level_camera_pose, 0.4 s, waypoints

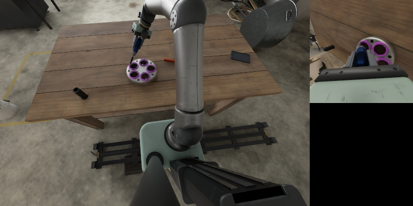R -121 471 617, -46 85 -24, 76 52 39, 33. Base. Camera 630, 0 92 40, 100 0 0
R470618404454585476576552539033 B500500500

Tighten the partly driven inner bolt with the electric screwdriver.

R469611398475596487585528544023
